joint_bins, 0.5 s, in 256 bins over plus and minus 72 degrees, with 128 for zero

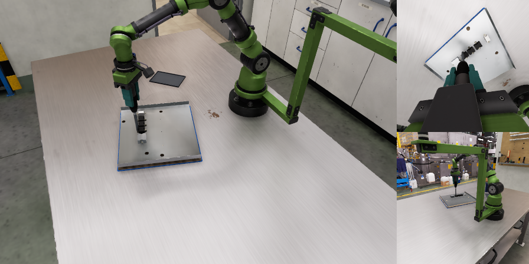R joints 1 30 -3 82 -22 81 19, 476 -22 164, 0 0 -100, -71 -70 0, 30. Camera 634 802 752, -33 -66 -67, -90 44 0

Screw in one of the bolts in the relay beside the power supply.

129 128 128 128 128 128 127 0
